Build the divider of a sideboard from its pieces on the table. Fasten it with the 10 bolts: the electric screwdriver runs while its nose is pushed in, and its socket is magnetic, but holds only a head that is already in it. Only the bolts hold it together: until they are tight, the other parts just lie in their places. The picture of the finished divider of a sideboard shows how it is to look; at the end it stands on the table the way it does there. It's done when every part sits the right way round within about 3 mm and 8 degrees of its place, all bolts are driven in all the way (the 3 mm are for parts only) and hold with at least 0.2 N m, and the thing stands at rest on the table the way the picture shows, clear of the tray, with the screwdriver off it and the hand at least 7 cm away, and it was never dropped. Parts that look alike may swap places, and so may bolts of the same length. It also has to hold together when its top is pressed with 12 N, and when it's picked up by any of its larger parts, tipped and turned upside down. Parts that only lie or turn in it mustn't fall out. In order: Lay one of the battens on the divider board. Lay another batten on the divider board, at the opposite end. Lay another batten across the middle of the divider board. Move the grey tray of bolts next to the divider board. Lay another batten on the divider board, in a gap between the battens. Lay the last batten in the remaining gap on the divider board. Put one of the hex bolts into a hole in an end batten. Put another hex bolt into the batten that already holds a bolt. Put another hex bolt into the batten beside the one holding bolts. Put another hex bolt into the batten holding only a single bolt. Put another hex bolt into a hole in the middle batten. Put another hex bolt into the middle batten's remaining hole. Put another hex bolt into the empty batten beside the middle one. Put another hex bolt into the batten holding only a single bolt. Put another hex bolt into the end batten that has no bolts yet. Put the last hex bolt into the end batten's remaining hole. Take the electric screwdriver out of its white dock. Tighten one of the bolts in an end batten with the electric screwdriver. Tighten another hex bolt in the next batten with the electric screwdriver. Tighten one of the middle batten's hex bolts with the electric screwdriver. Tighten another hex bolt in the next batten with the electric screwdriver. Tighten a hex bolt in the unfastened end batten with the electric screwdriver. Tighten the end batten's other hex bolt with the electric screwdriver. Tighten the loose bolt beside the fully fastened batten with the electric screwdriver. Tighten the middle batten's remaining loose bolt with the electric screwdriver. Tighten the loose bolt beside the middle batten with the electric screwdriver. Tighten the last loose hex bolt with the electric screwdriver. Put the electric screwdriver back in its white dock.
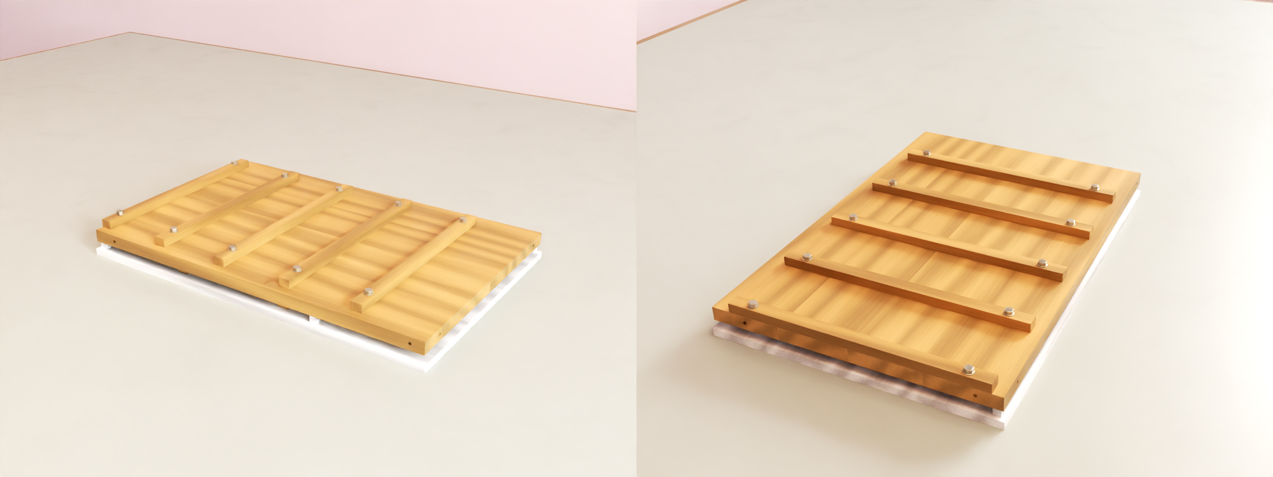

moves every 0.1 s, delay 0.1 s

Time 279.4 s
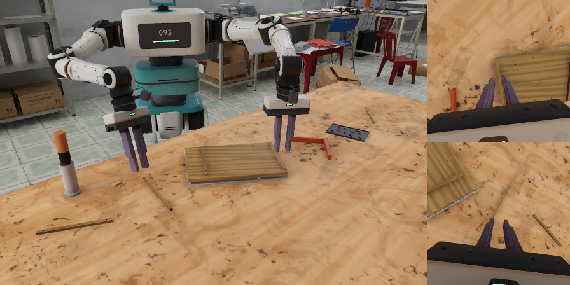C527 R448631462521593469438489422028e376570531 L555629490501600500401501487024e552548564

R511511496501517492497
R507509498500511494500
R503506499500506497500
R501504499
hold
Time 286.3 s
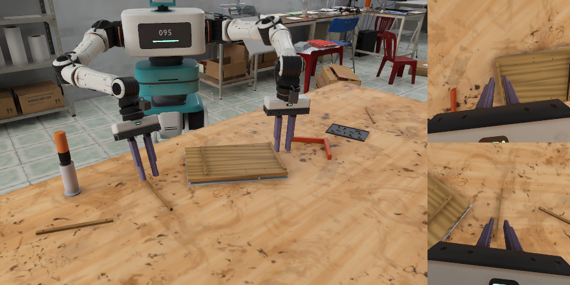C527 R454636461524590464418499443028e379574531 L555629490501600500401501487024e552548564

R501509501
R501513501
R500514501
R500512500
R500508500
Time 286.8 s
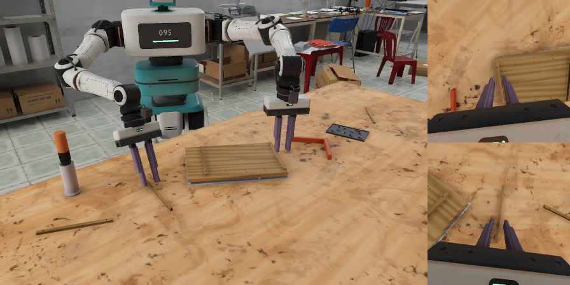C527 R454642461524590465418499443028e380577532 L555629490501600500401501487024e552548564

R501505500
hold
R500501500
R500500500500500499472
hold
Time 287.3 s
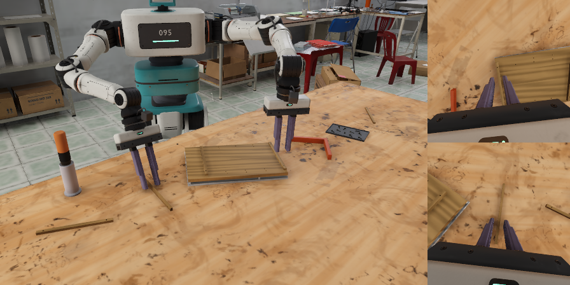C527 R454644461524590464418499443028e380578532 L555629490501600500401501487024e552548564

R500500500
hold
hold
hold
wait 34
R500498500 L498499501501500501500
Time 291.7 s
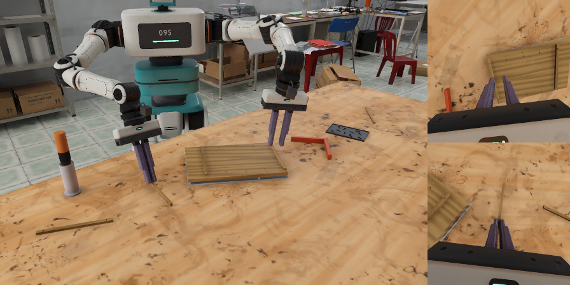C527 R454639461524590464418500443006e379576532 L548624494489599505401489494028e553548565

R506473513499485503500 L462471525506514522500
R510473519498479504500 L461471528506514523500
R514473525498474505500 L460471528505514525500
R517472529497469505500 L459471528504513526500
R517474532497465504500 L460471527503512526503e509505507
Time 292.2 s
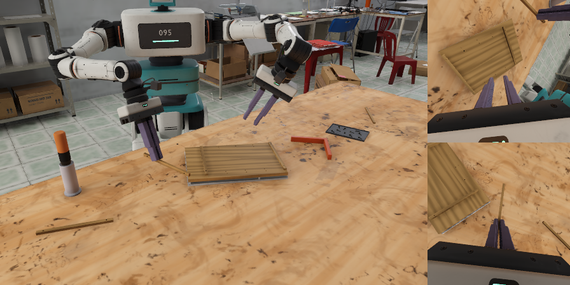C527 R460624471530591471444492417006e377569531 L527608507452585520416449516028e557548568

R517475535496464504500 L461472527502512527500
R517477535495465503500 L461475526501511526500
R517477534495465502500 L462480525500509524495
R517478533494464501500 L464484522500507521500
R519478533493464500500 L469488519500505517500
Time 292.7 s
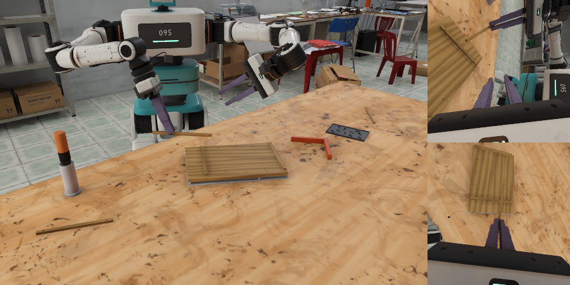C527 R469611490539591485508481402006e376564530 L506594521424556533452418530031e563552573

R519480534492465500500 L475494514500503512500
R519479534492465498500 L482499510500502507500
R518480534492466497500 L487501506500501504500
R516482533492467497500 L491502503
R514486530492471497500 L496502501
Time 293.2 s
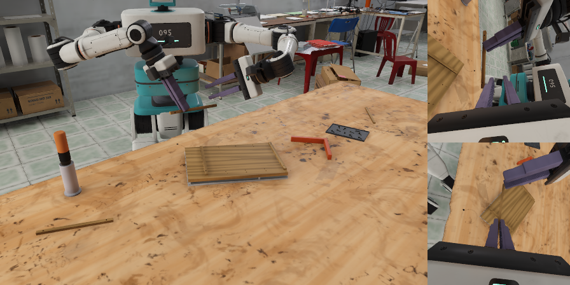C527 R479600508547588500564466432006e378561530 L495592527418544536467411532026e566557575

R511488525493476497500 L499502501
R508491518495482497500
R505494512497488498500 L500500500
R503497507499493499500
hold
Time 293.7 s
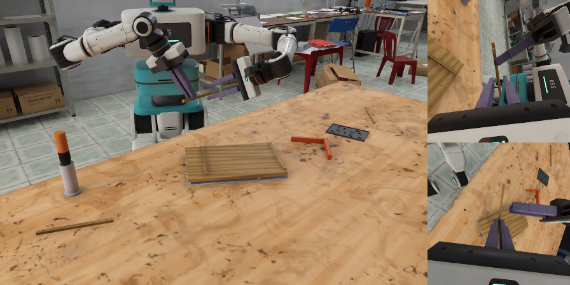C527 R484594519549587508582457462006e381561529 L495593527418544536467411532026e566558575

hold
hold
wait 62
L498501501
L496502502
L492505503
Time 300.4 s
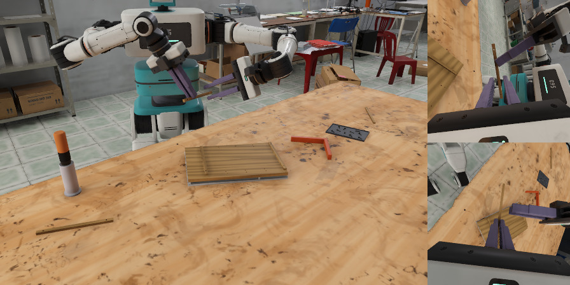C527 R484594519549587509582457463006e381561529 L494593527418544536467411532026e566558575

L489507503
L489506504e499499499
L491505504
L493503503500500501500
L496503502
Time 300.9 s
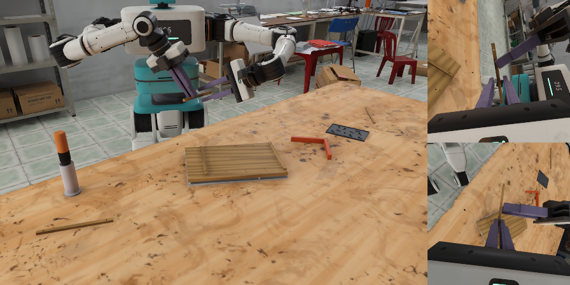C527 R484594519549587509582457463006e381559529 L489595529418544537467411532026e566558575

hold
L500500500
L500500500500500500474
L500500500
hold
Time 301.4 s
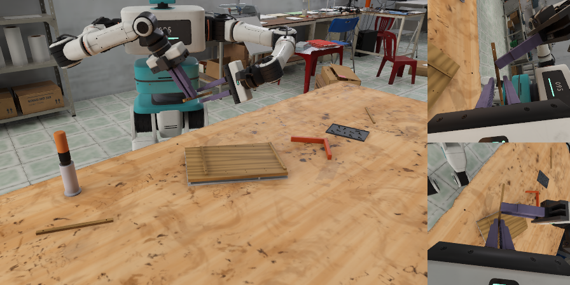C527 R484594519549587509582457463006e381560529 L488596530418543537468411532026e566559576

hold
hold
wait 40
R500500500500500500520
hold
hold
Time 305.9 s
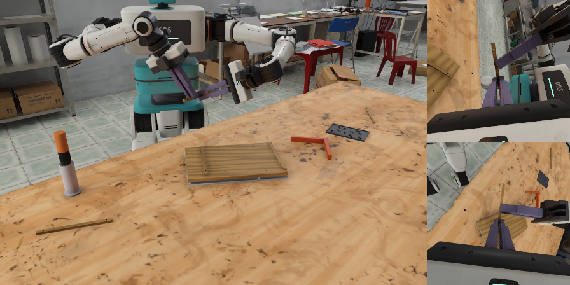C527 R484594519549587509582457463006e381560529 L488596530418543537468411532008e566559576

hold
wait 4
R499499500
R497496500
R494490499
R492484499
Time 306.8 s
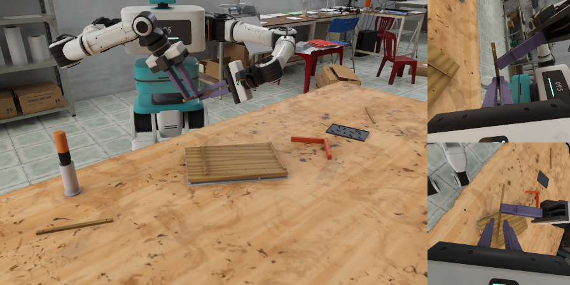C527 R483594519549587509582457463026e380559529 L488596530418543537468411532008e566559576

R488480498500501500500 L502502498500500497500
R482479497501502502500 L505504495501499494500
R475481496501505505500 L509508491501496489500
R470489496503508509500 L514513486500494483500
R464499495504513513500 L520518481500492477500
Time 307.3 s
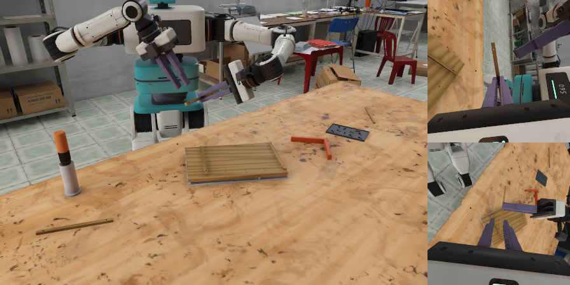C527 R475584518547588507582460459026e376554530 L490598527421550535459414530008e566557575

R459511495504517516500 L525524477500489471500
R455520495503520519500 L529529474499487468500
R454526496502522520500 L530531472498485468500
R457527495502520518500 L532532471496484469500
R464524495501517515500 L533533472494483469500e487481492
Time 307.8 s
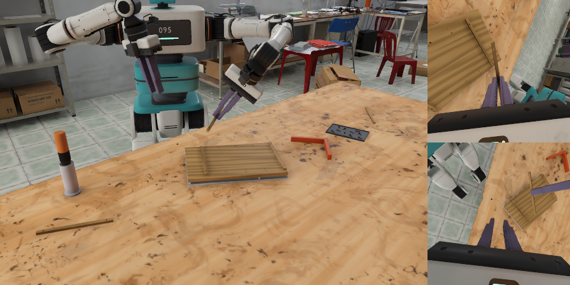C527 R452590515520598501572486432026e370548532 L504612515451584522417447515008e561547571

R473519496500513512500 L530533474493484471500
R482513498499508508500e498495501 L527532477493485476500
R491507499500504505500 L521530481493488481500
R497502499500502502500 L515527487495492486500
L509523493497495492500
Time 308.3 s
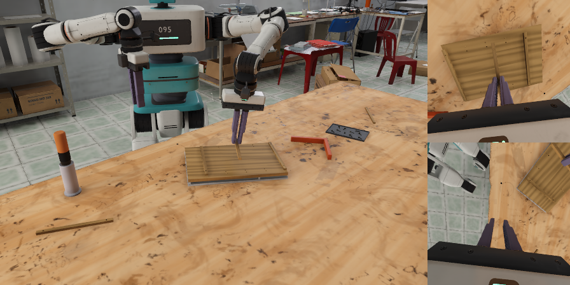C527 R439599513501600499557499418026e368547532 L520629502493600504401493491008e554541566

L505517497498497497500
L502511499499499499500
L500507500
L499504501
hold
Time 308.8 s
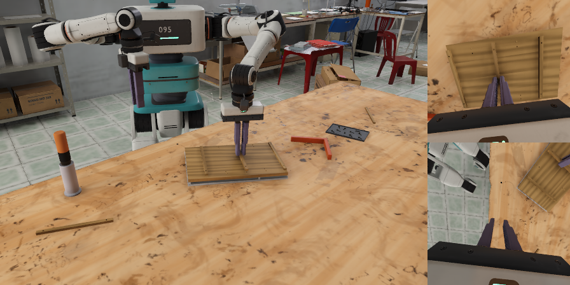C527 R439599513501600499556499417026e368547532 L522638500500600500401500486008e551544564

hold
L500500500
hold
hold
L500500500
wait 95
L500501500
hold
L500501500
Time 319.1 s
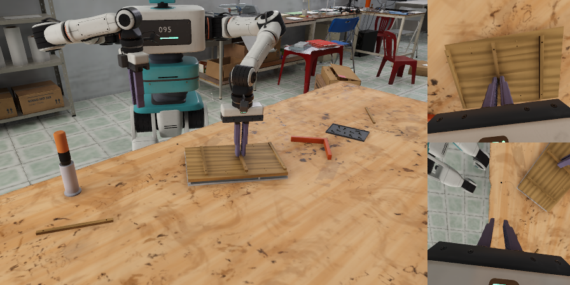C527 R439599513501600499556499417026e368547532 L522638500500600501401500487008e551544564

L500502500
L500503500
L500503500
hold
hold
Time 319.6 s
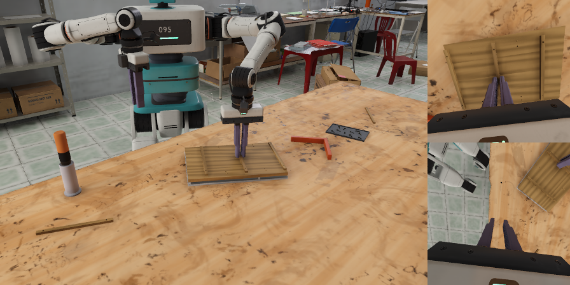C527 R439599513501600499556499417026e368547532 L522639500500600500401500487008e551545563

hold
hold
hold
hold
hold
hold
hold
hold
hold
L500501500500500500500
hold
hold
hold
hold
hold
hold
hold
hold
hold
hold
R500500500
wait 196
L500500500500500500516
hold
hold
hold
hold
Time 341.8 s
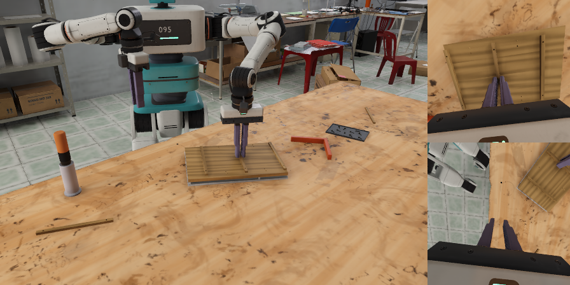C527 R439599513501600499556499417026e368547532 L522640500500600500401501487016e551545563

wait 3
L500499500
L500495500
L501490500500501500507
L502486501
L506483503500503500520
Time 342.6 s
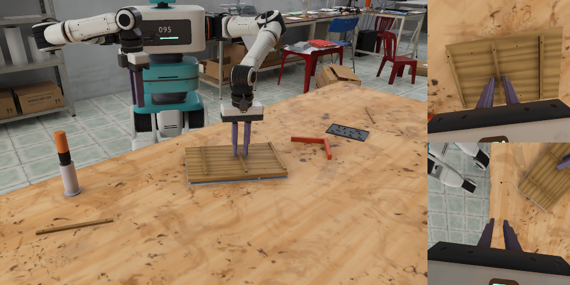C527 R439599513501600499556499417026e368547532 L522637500500600500401500487024e552543564

L512480506500507500500
L521483510500512500528
L530488515500517500500
L537494519500521500513
L541497522501524500500
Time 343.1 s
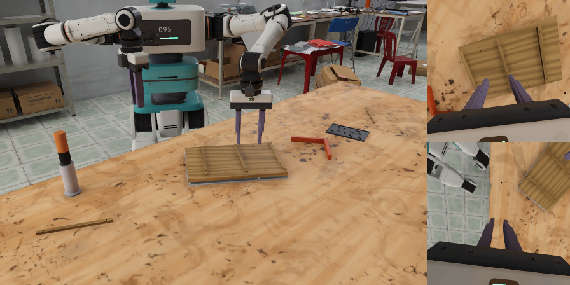C527 R439599513501600499556499417026e368547532 L532629505501600499400501505058e560539571

L543498523501526500514e525500529
L544498523500527500500
L544499523500526500513
L545501523501526500500
L545502523501526499514
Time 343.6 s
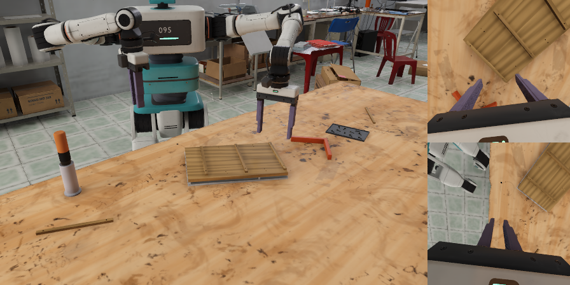C527 R439599513501600499556499417026e368548532 L552627516500600499412501547095e574540588

L545503522500526499500
L544502522500527500508e512505526
Re499497501 L544502523501527500500
L544502523501526499500
L544504523500526499500
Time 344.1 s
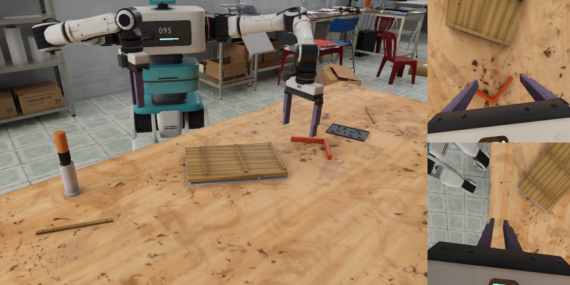C527 R439600513501600499557499418026e368547532 L579628530500600499449501586120e581544603

L544504523500526500500
L544504523501526500500
L545503523500527499500
L545503523500527499500
L545504523500526499500
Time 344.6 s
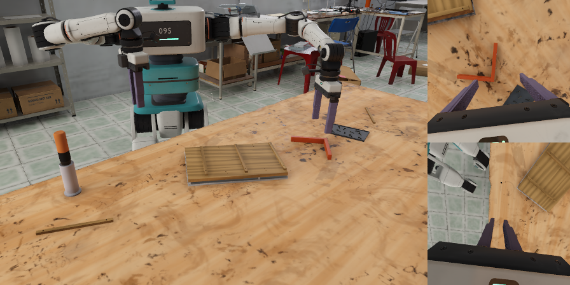C527 R439599513501600499556499417026e368547533 L601630542499600499491501600120e585549615

L544506522500526499500
L542507521500525499500
L538508519501523499500
L531509515501519499500
L524510510500514499500
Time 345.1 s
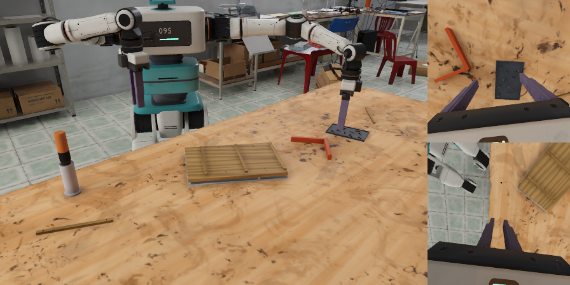C527 R439599513501600499556499417026e368547533 L627634555499600499542501591120e585552616

L516508506500509499500
L508506503500505500500
L503504501
hold
hold
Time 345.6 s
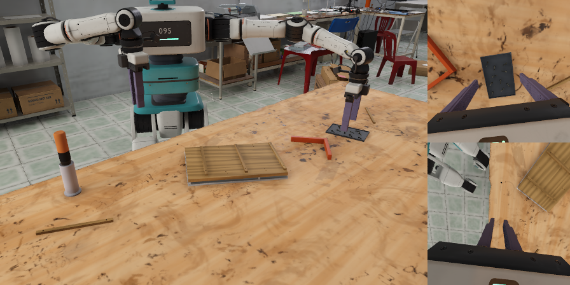C527 R439599513501600499556499417026e368547533 L634638558499600499556501583120e585554613

hold
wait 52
L500501500
L500504500
L500508500500500500491
L500512500
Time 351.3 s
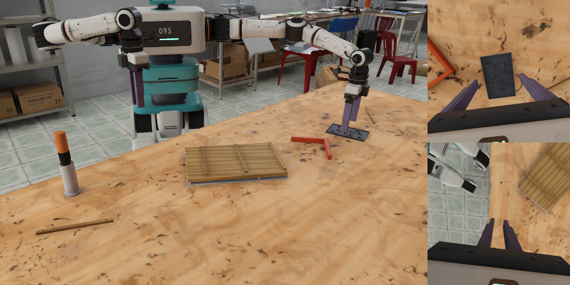C527 R439599513501600499556499417026e368547533 L634639558499600499556501583120e585554613

L501513499500500499486
L501512499
L500510500500500500500
L500506500
L500503500
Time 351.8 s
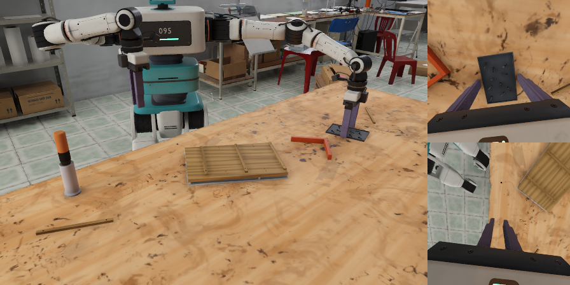C527 R439599513501600499556499417026e368547533 L634645558500600500556500583106e584557611

hold
hold
L501500500500500500482
hold
hold
hold
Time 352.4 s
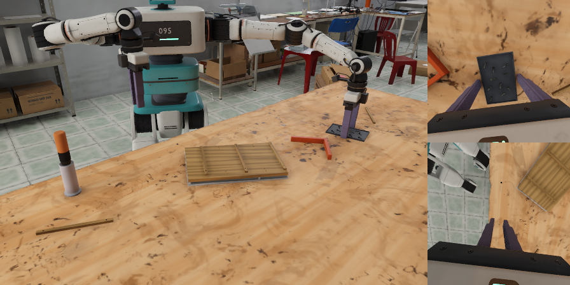C527 R439599513501600499556499417026e368547533 L635645558500600500556501583096e584557611

hold
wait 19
L499498500
L499495500
L500492500
L500487500
